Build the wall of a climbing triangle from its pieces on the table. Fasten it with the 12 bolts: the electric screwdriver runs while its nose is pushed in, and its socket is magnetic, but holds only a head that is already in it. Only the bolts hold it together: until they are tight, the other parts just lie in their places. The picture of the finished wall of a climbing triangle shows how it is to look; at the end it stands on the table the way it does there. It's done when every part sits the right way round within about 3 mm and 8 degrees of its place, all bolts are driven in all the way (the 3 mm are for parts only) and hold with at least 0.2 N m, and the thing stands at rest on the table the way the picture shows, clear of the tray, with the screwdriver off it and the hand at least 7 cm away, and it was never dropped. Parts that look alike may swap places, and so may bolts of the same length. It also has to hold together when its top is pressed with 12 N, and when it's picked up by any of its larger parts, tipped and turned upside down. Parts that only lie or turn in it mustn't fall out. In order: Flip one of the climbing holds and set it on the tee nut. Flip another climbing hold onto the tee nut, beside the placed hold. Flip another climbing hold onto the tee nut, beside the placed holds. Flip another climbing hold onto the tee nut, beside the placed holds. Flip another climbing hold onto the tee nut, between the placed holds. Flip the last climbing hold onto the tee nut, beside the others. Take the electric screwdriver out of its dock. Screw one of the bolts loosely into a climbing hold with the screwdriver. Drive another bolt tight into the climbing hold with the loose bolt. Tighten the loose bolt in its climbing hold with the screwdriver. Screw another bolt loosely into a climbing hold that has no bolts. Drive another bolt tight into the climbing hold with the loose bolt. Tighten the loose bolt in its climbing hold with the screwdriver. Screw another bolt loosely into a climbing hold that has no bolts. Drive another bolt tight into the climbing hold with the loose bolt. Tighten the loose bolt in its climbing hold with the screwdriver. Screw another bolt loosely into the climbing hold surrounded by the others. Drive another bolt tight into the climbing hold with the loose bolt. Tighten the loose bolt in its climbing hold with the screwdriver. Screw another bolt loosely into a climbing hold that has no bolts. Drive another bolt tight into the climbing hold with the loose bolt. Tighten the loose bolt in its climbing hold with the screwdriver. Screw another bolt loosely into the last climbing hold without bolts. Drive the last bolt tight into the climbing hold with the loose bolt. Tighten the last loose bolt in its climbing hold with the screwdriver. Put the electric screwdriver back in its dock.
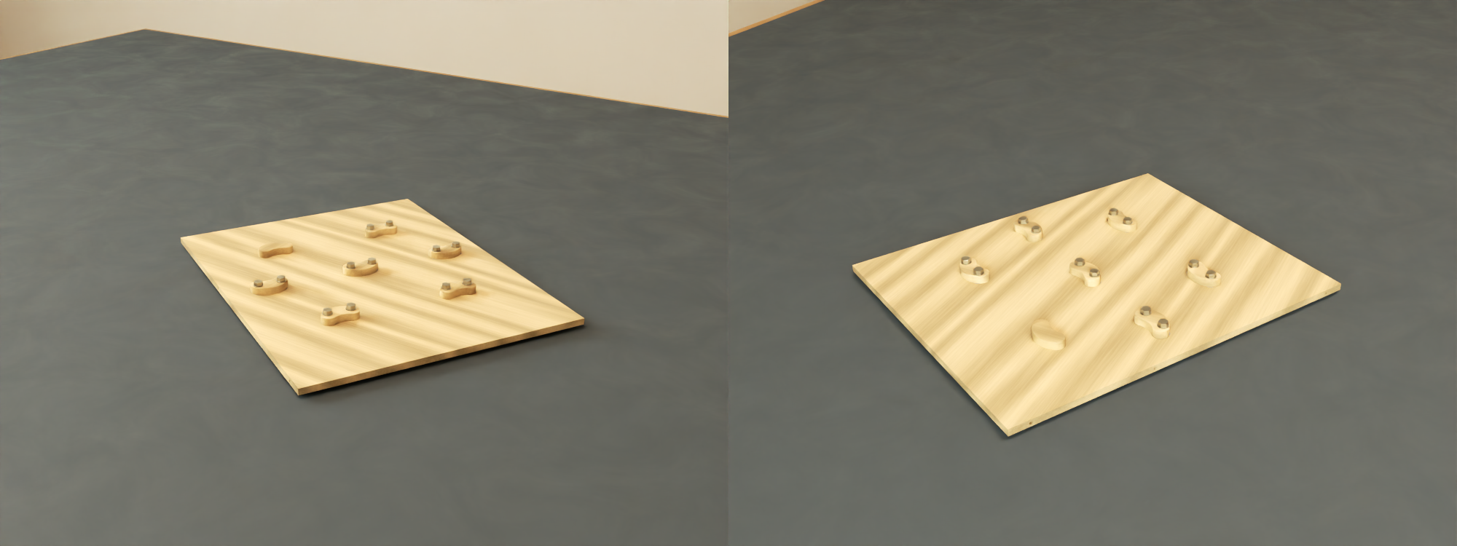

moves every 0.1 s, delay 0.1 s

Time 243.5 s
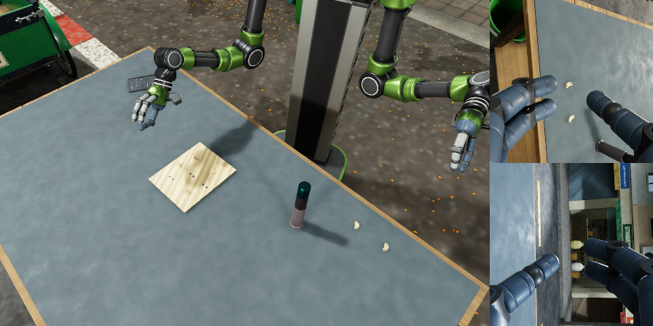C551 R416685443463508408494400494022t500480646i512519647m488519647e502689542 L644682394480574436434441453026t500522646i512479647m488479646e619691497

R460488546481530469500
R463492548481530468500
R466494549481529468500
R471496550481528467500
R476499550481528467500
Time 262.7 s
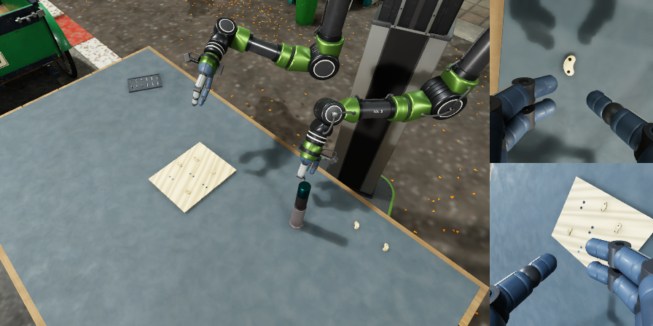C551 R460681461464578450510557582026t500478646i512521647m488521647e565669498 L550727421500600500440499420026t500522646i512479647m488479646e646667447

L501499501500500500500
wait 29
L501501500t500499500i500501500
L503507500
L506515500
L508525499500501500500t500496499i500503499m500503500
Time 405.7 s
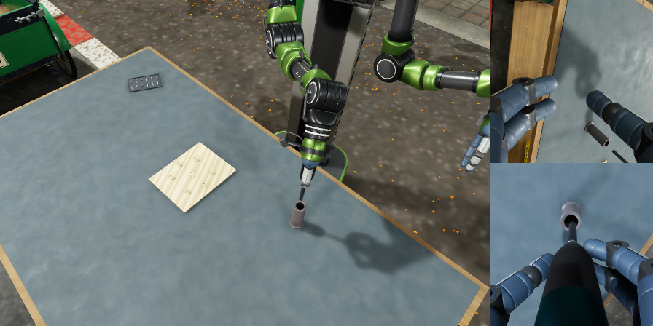C551 R539683385500600501529499596022t500479645i512519646m488518646e528643486 L652682394468584455449445434026t500522646i512479647m488479647e623668493

R466499494496528482500
R458498492494534478500
R452496491493538476500
R448493490492539475500
R445491490492540475500
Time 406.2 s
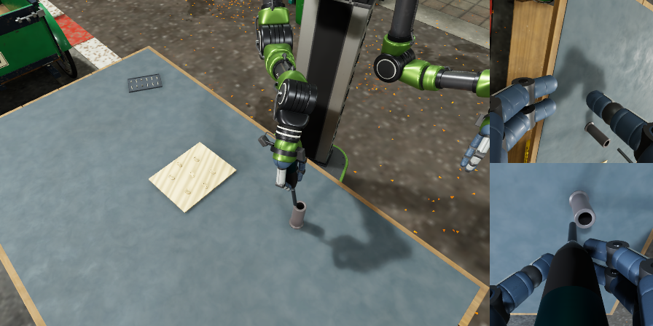C551 R527683383522597491560493580022t500479645i512519646m488517646e520645487 L651682394468584455449445434026t500522646i512479647m488479647e623668493

R442489491491540476500
R440488493491540476500
R437488494491540477500
R437488495491539478500
R437488497491537479500
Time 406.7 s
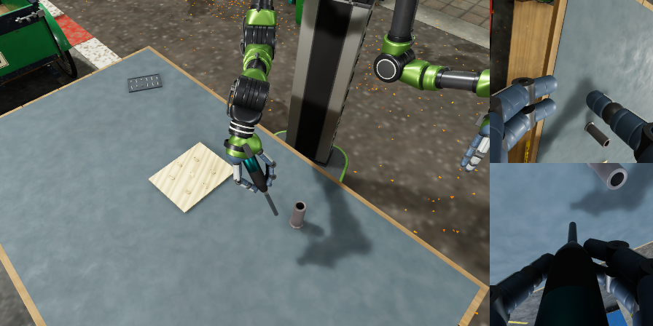C551 R506679378541583463588476541022t500479645i512519646m488517646e509647491 L651682394468584455449445434026t500522646i512479647m488479647e623668493

R438487499490535480500
R439486501490533481500
R439486503491532482500
R441486505491531483500
R442486507491530484500
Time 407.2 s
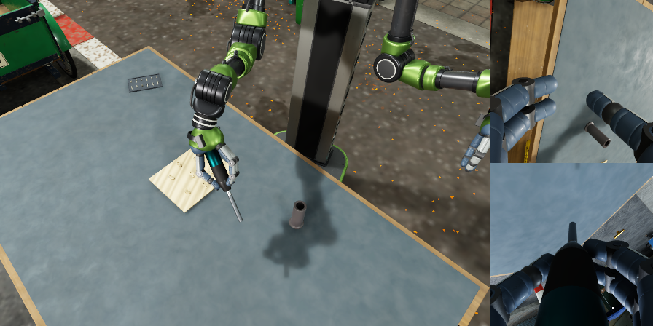C551 R482674377537566434589454503022t500479645i512519646m488517646e501650495 L651682394468584455449445434026t500522646i512479647m488479647e623668493

R443488509491529485500
R443488511491528486500
R444490513491527486500
R445491515492526486500
R445491518492525487500
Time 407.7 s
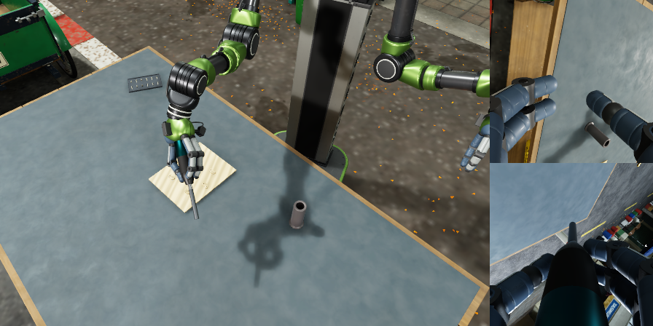C551 R460670379519550416573435478022t500479645i512519646m488517646e495651499 L651682394468584455449445434026t500522646i512479647m488479647e623668493

R446491520492525487500
R447491522491525488500
R448492523491525488500
R450493524491524488500
R451494526492524488500
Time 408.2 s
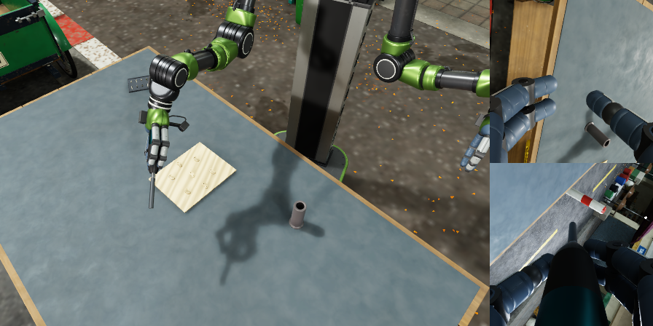C551 R438667386497538408551421466022t500479645i512519646m488517646e490653504 L651682394468584455449445434026t500522646i512479647m488479647e623668493

R452494528492523488500
R452493530492523489500
R453493531491523489500
R453494533491523489500
R454494534491523489500
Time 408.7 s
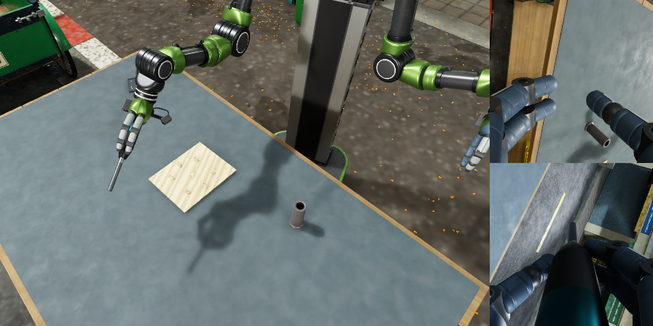C551 R419664396474530408526411463022t500479645i512519646m488517646e487654509 L651682394468584455449445434026t500522646i512479647m488479647e623668493

R456495535491522490500
R457496536491522490500
R458497537491522490500
R459497539491522490500
R462497540491522490500
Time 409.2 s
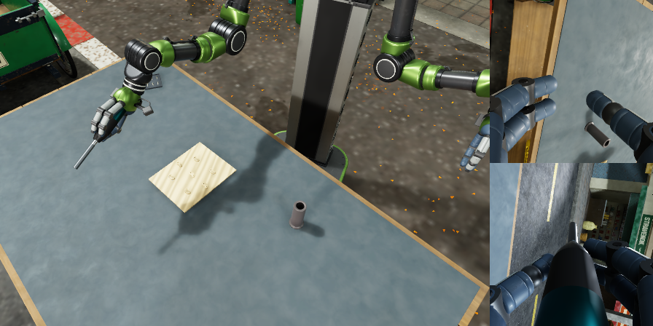C551 R401663410451524416503405470022t500479645i512519646m488517646e484655514 L651682394468584455449445434026t500522646i512479647m488479647e623668493

R463497542491522490500t500523490
R465498542491522490500
R466499543491522490500
R468500543491522490500
R469500544491522490500
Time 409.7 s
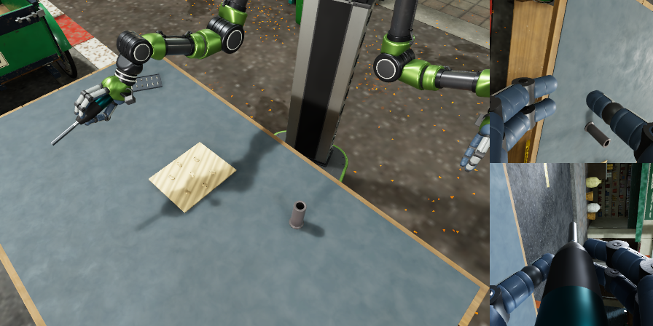C551 R386663426431523431483403485022t500479645i512519646m488517646e482656518 L651682394468584455449445434026t500522646i512479647m488479647e623668493

R469501546490522491500
R470500547490522491500
R472500549490522491500
R474501550490522491500
R477503550490522491500
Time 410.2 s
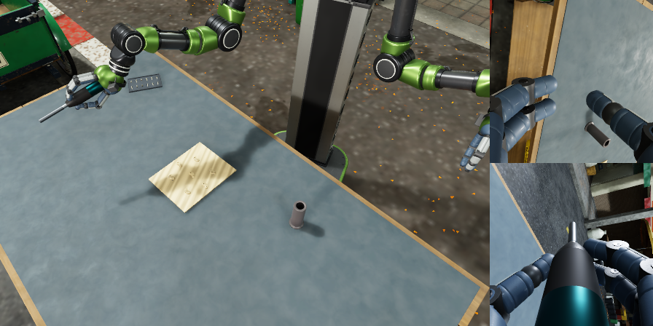C551 R374663443417524450469405505022t500479645i512519646m488517646e480657523 L651682394468584455449445434026t500522646i512479647m488479647e623668493

R478505551490522491500
R480505551490523491500
R481505552489523491500
R483504552489523491500
R485504553489523491500
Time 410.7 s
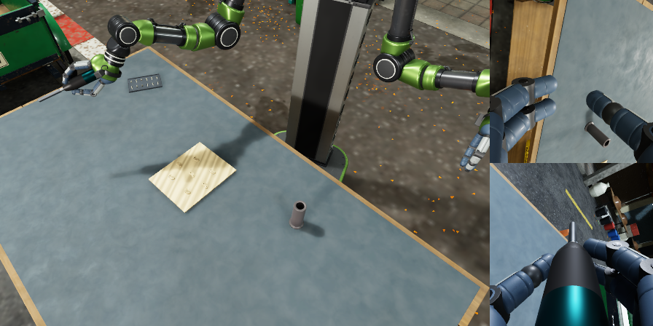C551 R365665463409530473463411528022t500479645i512519646m488517646e479658527 L651681394468584455449445434026t500522646i512479647m488479647e623668493

R488505553489523491500
R491506553489523491500
R494507554488523491500
R496507554488524491500
R497508555487524491500
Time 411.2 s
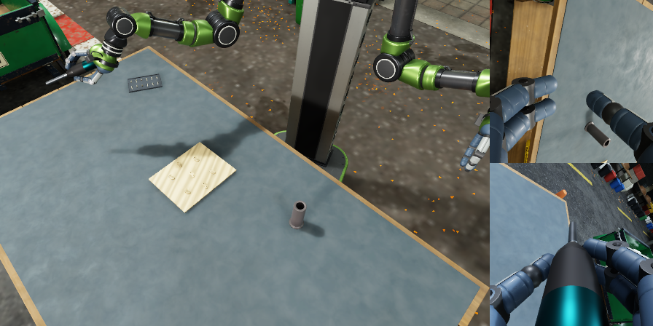C551 R360668484408538496465422552022t500479645i512519646m488517646e479659532 L651681394468584455449445434026t500522646i512479647m488479647e623668493

R498509555487525491500
R500509555487525491500
R502509555487525491500
R504510554486526491500
R506510554486526491500
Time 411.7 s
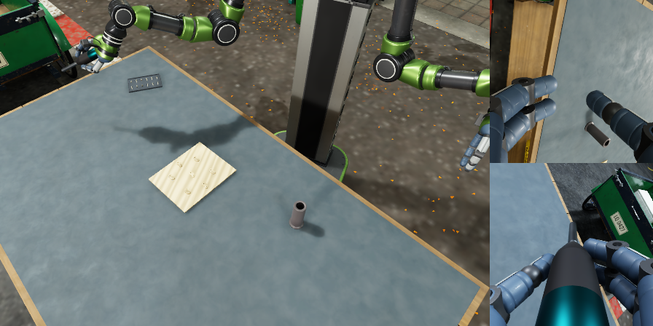C551 R359672506415550517477437574022t500480645i512519646m488517646e479661537 L651681394468584455449445434026t500522646i512479647m488479647e623668493

R508510554486527491500
R511510554485528491500
R514510553484529491500i500483493
R516511552483530491500
R518512552483530490500
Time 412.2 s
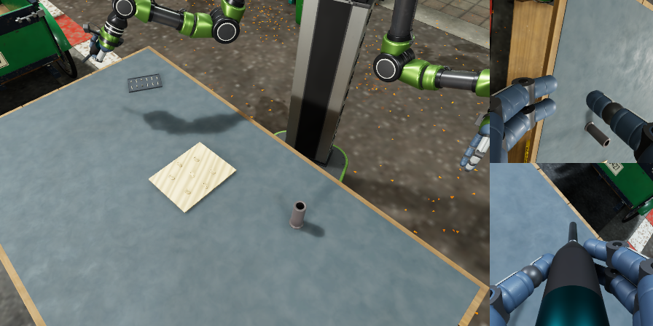C551 R363677527432565534501455589021t500480645i512519646m488517646e480662542 L651681394468584455449445434026t500522646i512479647m488479647e623668493

R521512552482531490500
R524512552481533490500
R527511551479535490500
R528509549478536490500
R530508546477538490500
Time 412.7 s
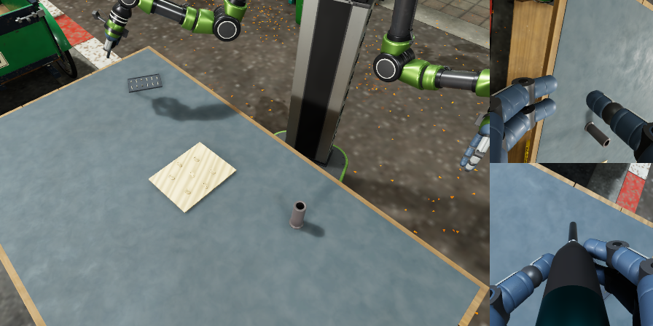C551 R371683547457582539535475590021t500480645i512519646m488517646e482663548 L651681394468584455449445434026t500522646i512479647m488479647e623668493

R532507543476539490500
R533506540475539490500
R533504537475539490500
R532502533475538491500
R530500529477536492500
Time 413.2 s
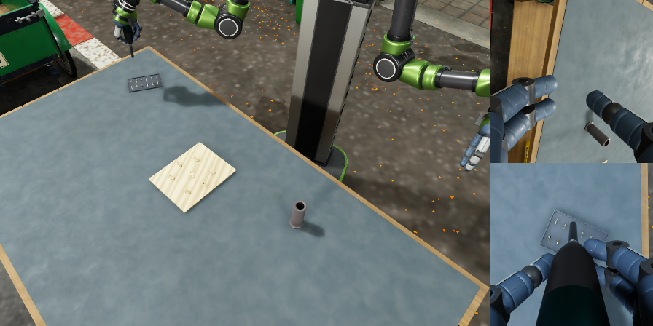C551 R384687563486596523574495567021t500480645i512519646m488517646e485664554 L651681394468584455449445434026t500522646i512479647m488479647e623668493

R525499522481530494500
R520499516485523495500
R513499510491514497500
hold
hold
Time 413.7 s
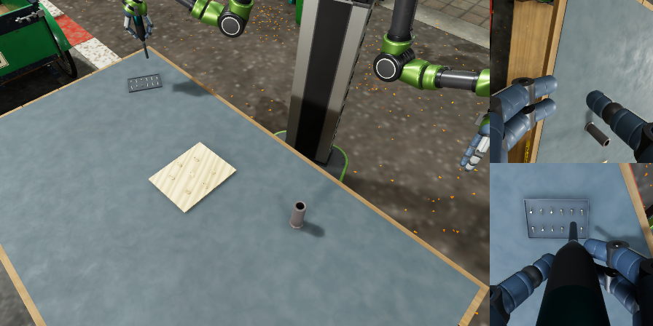C551 R393687571499600501594501534021t500480645i512519646m488517646e489665557 L651681394468584455449445434026t500522646i512479647m488479647e623668493

hold
hold
hold
hold
hold
hold
Rm500484493
hold
hold
hold
hold
Rt500522491
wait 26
R500500500500497500500
R498503500500491500500
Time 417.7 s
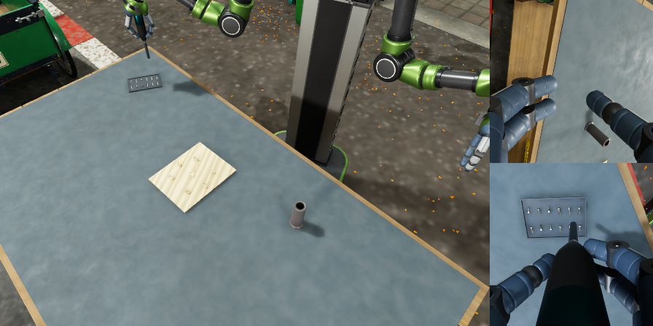C551 R394687571499600500595501532021t500480645i512519646m488517646e489665558 L651681394469584455449445434026t500522646i512479647m488479647e623668493

R494508499500482500500
R490513499500472500500
R487517498499463500500i500482493
R485520497499456500500
R484522496499452500500
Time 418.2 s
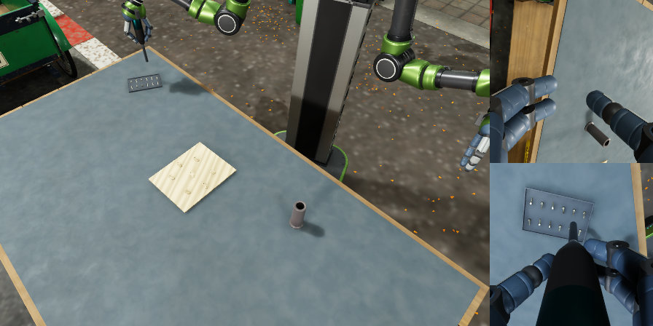C551 R391692571500600500580500560021t500480645i512519646m488517646e485664559 L651681394468584455449445434026t500522646i512479647m488479647e623668493

R483523496499450500500
R482524496499449500500
R482525497499449500500
R482524497499450501500
R484523497499452501500
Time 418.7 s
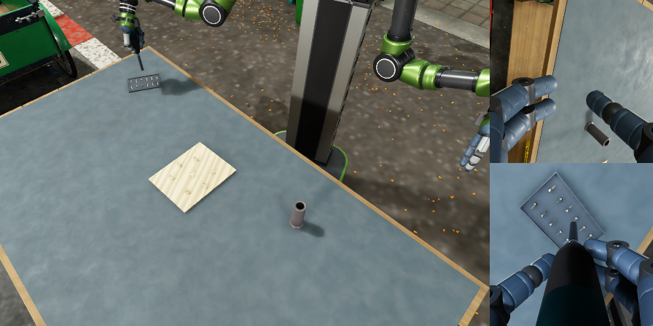C551 R383703569501600500526500597021t500480645i512519646m488517646e472657563 L651681394468584455449445434026t500522646i512479647m488479647e623668493

R487520497499458501500
R490516498499466500500
R494510499499477500500
R497504499500487500500
R500500500500494500500
